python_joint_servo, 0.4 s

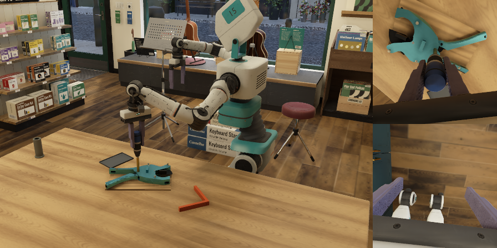R joints 103 18 -83 81 -79 102 -115, 485 -65 253, 0 0 -100, -1 -100 0, 128. L joints -23 75 52 84 72 -116 -48, 287 651 177, 0 0 -100, 48 88 0, 35. Torso joints 310. Base. Camera -594 1847 868, 43 -82 -37, -88 -47 1
right.servo_j([1.797, 0.321, -1.457, 1.416, -1.383, 1.784, -2.008])
right.gripper.move(0.128)
left.servo_j([-0.399, 1.311, 0.901, 1.468, 1.255, -2.021, -0.840])
left.gripper.move(0.035)
torso.move(0.310)
base.move(0.000, 0.000, 0.000)

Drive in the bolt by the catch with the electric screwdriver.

right.servo_j([1.798, 0.315, -1.458, 1.409, -1.383, 1.785, -2.010])
left.servo_j([-0.403, 1.300, 0.893, 1.466, 1.251, -2.005, -0.846])
left.gripper.move(0.025)
